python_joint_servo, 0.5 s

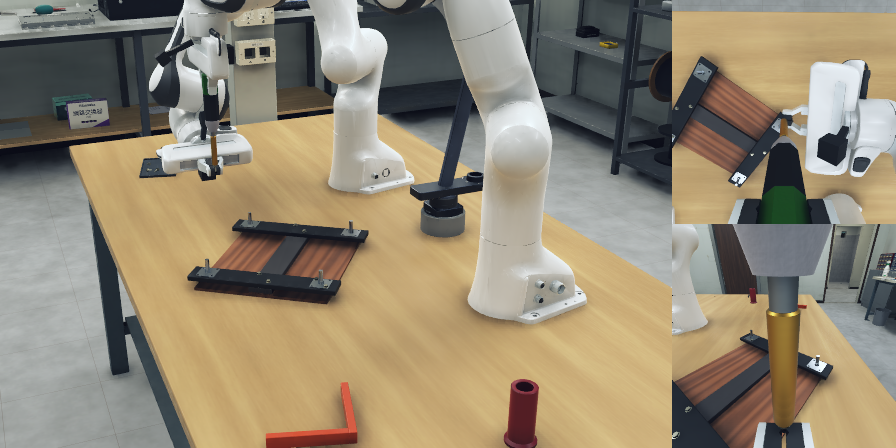R joints -44 25 46 142 79 63 23, 478 -163 159, 0 98 -20, 100 0 0, 3. L joints 31 21 24 90 -10 70 57, 479 -152 347, 2 0 -100, 0 -100 0, 30. Camera 909 1616 789, -34 -86 -39, -93 38 -1
right.servo_j([-0.774, 0.434, 0.805, 2.480, 1.371, 1.107, 0.400])
right.gripper.move(0.003)
left.servo_j([0.537, 0.363, 0.416, 1.578, -0.167, 1.219, 0.989])
left.gripper.move(0.030)

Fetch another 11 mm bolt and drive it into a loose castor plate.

right.servo_j([-0.774, 0.424, 0.806, 2.481, 1.370, 1.107, 0.406])
right.gripper.move(0.001)
left.servo_j([0.540, 0.370, 0.414, 1.590, -0.174, 1.203, 0.993])
left.gripper.move(0.000)
